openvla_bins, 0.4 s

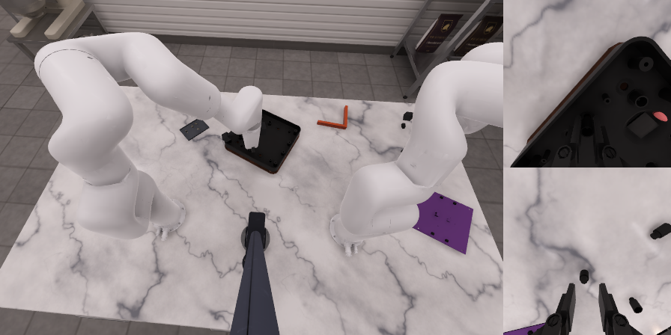R 667 -100 850, 0 44 90, 76 -58 28, 32. L -3 -92 854, 0 44 90, -18 -88 44, 15. Camera 787, 0 -44 -90

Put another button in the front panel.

128 128 128 128 128 128 91 128 131 132 128 128 128 0
